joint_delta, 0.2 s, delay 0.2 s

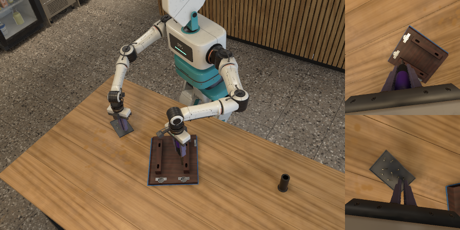R joints 81 2 -96 46 -92 79 -165, 577 -38 31, 0 0 -100, -50 87 0, 8. L joints 95 63 -88 83 -88 98 -156, 491 418 198, -1 -1 -100, 5 -100 1, 31. Torso joints 339. Base. Camera 974 1223 1479, -34 -59 -74, -80 59 -10

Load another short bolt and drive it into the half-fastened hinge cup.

R490496497490496490497501 L439510510421470450409492 T509 B500500500
